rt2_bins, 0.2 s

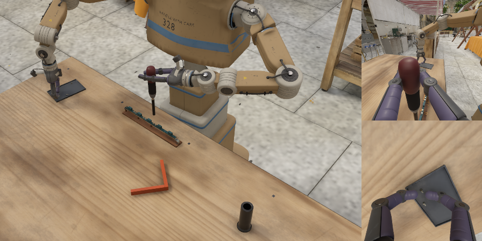R 446 -442 16, 0 0 -100, -78 -63 0, 14, tips 0 -16 130, 0 15 131. L 366 29 275, 14 -98 -11, -99 -15 2, 7, tips 0 -12 148, 0 -36 157. Base. Camera 1352 844 1178, -61 -42 -67, -56 83 -1

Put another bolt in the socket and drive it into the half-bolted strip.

0 126 128 126 128 128 128 227 128 128 128 128 128 128 128 128 128 128 128 128 255 128 128 128 128 128 129 128 128 128
